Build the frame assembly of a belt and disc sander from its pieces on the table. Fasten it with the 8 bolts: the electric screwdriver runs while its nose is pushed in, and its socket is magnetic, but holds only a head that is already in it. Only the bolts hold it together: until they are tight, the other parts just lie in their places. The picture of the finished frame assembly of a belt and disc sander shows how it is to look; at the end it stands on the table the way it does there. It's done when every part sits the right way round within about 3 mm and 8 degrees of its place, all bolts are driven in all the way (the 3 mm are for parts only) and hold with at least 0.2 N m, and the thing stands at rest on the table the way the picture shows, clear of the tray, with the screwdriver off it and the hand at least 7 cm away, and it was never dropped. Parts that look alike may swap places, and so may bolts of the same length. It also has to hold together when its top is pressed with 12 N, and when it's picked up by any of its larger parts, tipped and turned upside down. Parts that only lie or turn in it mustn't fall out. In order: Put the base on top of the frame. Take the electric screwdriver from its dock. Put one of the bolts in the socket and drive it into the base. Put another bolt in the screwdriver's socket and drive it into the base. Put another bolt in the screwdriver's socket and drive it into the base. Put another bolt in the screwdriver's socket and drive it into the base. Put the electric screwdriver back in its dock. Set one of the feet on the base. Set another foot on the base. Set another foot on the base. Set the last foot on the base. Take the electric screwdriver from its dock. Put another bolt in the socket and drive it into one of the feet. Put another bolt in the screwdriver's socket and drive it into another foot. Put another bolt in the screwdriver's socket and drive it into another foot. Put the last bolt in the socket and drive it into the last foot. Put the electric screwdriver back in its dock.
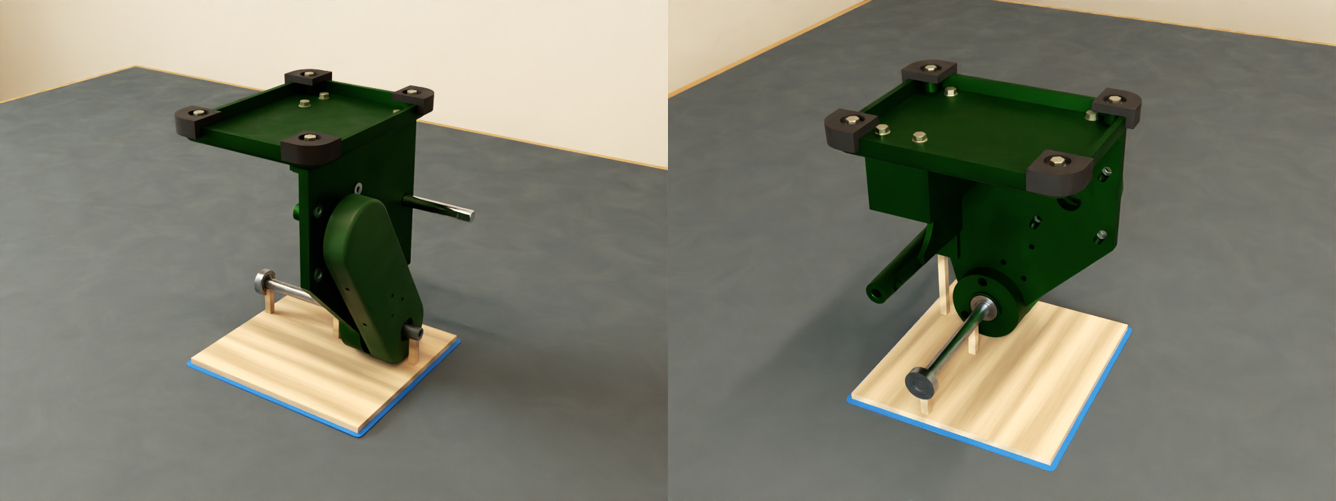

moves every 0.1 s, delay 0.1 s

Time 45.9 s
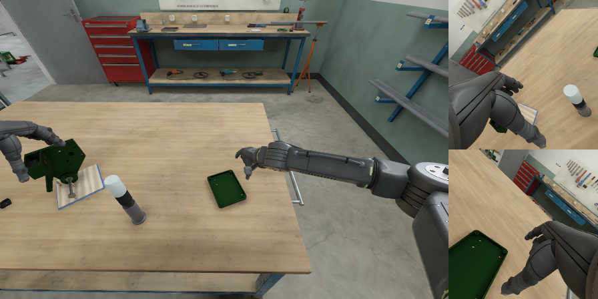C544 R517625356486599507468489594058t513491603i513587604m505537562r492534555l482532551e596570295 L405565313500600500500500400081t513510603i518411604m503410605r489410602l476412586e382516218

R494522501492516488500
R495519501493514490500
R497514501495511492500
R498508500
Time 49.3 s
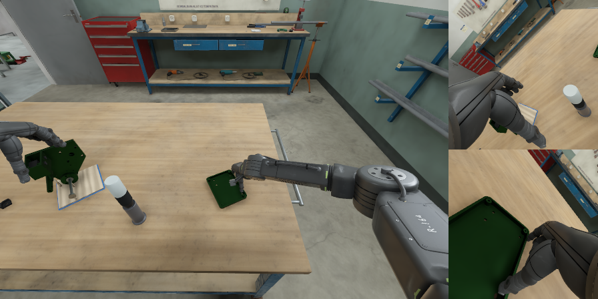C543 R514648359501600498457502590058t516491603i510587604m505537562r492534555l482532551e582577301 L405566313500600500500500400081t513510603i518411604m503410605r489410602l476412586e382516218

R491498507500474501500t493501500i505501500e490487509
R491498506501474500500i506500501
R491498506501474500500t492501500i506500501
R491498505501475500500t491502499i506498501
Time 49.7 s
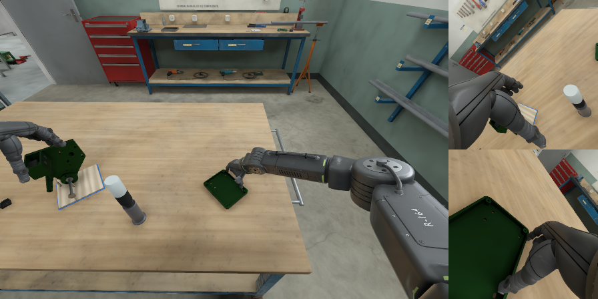C544 R511647361501600498433502574058t517491603i511588603m505537562r492534555l482532551e579573303 L405565313500600500500500400081t513510603i518411604m503410605r489410602l476412586e382516218

R491499505500475500500t490502499i505496502
R490499503500475500500
R489498501500474501500t491502500i503494502
R488499500501473501500t490504500i503493502
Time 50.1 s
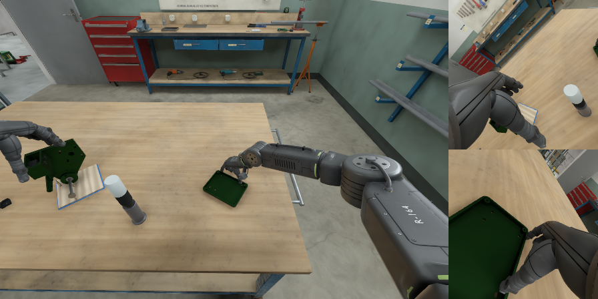C544 R508647364502600498416502553057t515492603i513588604m505537562r492534555l482532550e574575304 L405565313501600500500500400081t513510603i518411604m503410605r489410602l476412586e383516218

R488499499501473501500i503493502
R489500499501473500500i503494502
R489500499500474500500t493502500
R490500498500477500500t492502500i503496501
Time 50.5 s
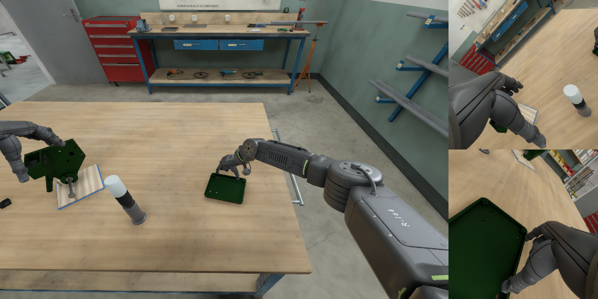C544 R504647364501600499404501527053t514494604i512584605m505537562r492534555l483532550e565580304 L405565313500600500500500400081t513510603i518411604m503410605r489410602l476412586e382516218

R493501497500482500500
R496500497i504497501
R500497497501497500500i504497501
R503492498501502500500i504496501
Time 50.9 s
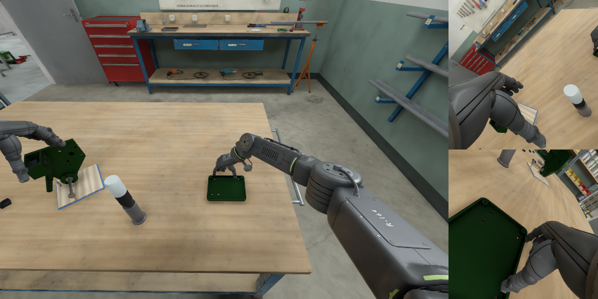C544 R501647364501600499401501510053t514494604i512582605m505537562r492534555l483532550e560581304 L405565313501600500500500400081t513510603i518411604m503410605r489410602l476412586e383516218

R504482499500504500500e514487503
R504473500500503500500t494501499i503496501
R504471500t496500500i501499501
R502475499t504496500i498507499
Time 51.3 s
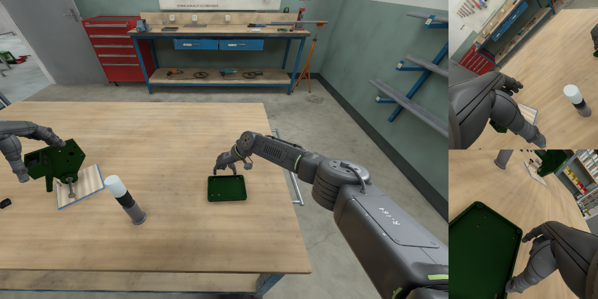C544 R502641364501600500401501514048t506496604i516578606m505537562r492534555l483532550e565576305 L405565313501600500500500400081t513510603i518411604m503410605r489410602l476412586e383516218

R501484499t506495500i497508498
R501491499500500500500i497507498
R501496499t503498500
hold
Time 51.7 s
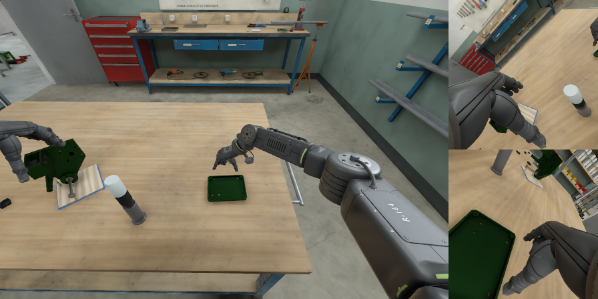C544 R502636365501600500401501514057t512492604i513585605m505537562r492534555l483532550e567574306 L405565313501600500500500400081t513510603i518411604m503410605r489410602l476412586e383516218

hold
hold
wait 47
R501496492
R502491482500501501500
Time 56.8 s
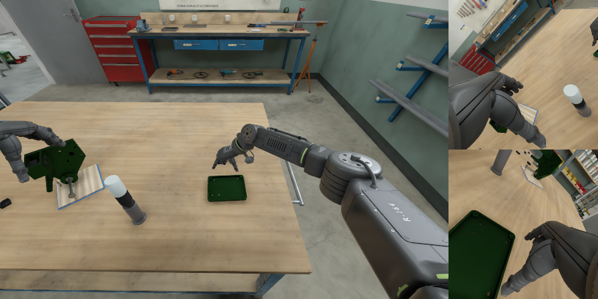C544 R502636364501600499401501514058t512491604i513587604m505537562r492534555l483532550e567574306 L405565313501600500500500400081t513510603i518411604m503410605r489410602l476412586e383516218

R505488469
R506487458501502502500
R507491450e543488488
R507495447500502503500
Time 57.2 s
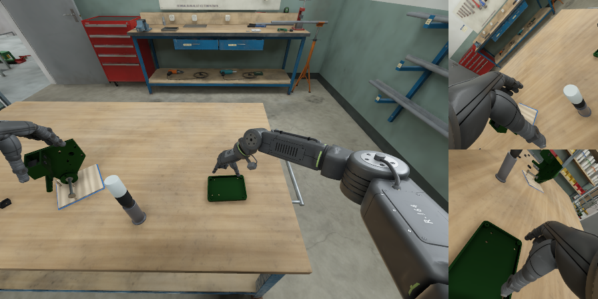C544 R503632354500600501401500516058t512491604i513587604m505537562r492534555l483532550e577572304 L405565313501600500500500400081t513510603i518411604m503410605r489410602l476412586e383516218

R507500449
R506503456499501502500
R505503469499501502500e517496492
R503502482
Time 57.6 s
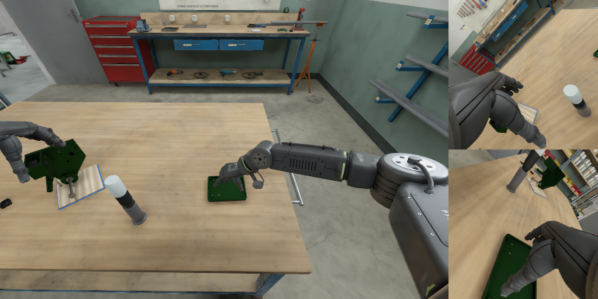C544 R505633338498600501402498518058t512491604i513587604m505537562r492534555l483532550e590569299 L405565313501600500500500400081t513510603i518411604m503410605r489410602l476412586e382516218

hold
hold
hold
hold
hold
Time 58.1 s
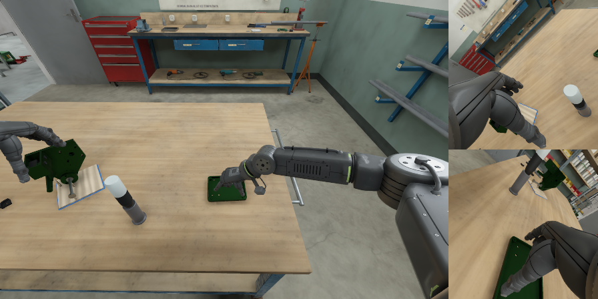C544 R506633336497600500402497518058t512491604i513587604m505537562r492534555l483532550e591568299 L405565313501600500500500400081t513510603i518411604m503410605r489410602l476412586e382516218

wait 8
R501505500
R501511500
R501519500
R500523499
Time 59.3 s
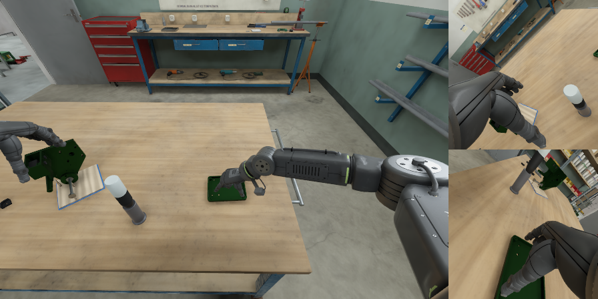C544 R506636336497600500402497518058t512491604i513587604m505537562r492534555l483532550e591570299 L405565313501600500500500400081t513510603i518411604m503410605r489410602l476412586e382516218

R500525499
R501524499501500499500
R501521500
R501515500
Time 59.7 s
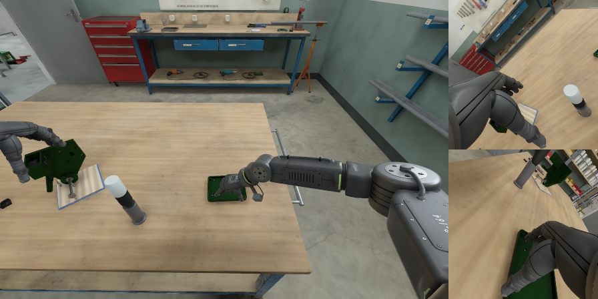C544 R506645336498600501402498518058t512491604i513587604m505537562r492534555l483532550e589575298 L405565313501600500500500400081t513510603i518411604m503410605r489410602l476412586e382516218

R501510500500497500500
R503505500500494500500
R504502500500489500500
R507500501500485500500
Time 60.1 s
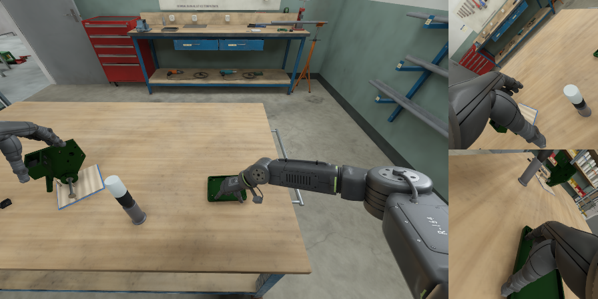C544 R506647337498600500401498512058t513491604i513587604m505537562r492534555l483532550e587577298 L405565313501600500500500400081t513510603i518411604m503410605r489410602l476412586e382516218

R508499501500481500500
R510499503500478501500t498500500
R511499503500477501500
R511499504500476501500t494500500e488503505
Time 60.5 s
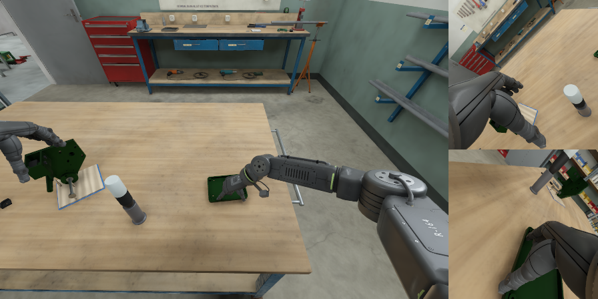C544 R509647338498600500401498489058t517492604i511588604m505537562r492534555l482532550e586580298 L405565313501600500500500400081t513510603i518411604m503410605r489410602l476412586e382516218

R511499504500476500500t493499499i503499500
R510499505500476500500t492499499
R510499505500476500500t491499499i504499501
R509499506501476500500t491499499i504499501
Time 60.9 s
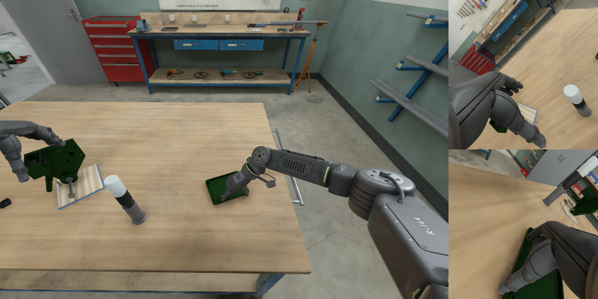C544 R512647339497600499406497466058t516491604i511587604m505537562r492534555l483532550e582580299 L405565313501600500500500400081t513510603i518411604m503410605r489410602l476412586e382516218

R509499506501477500500t491500499i505499501
R508499506500478500500e474496510
R506499504500483500500t492501499i505499501
R504499502500489499500e485492507
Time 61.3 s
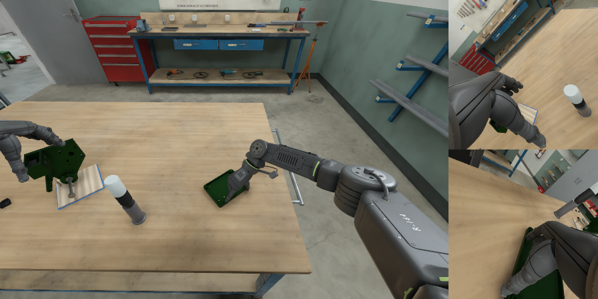C544 R515647342497600498419496442059t512490603i512587604m505537562r492534555l482532550e574579302 L405565313500600500500500400081t513510603i518411604m503410605r489410602l476412586e382516218

R502497500501497499500
R501493498501502499500t495501500
R500485497500504500500
R500477497500504500500t498502500
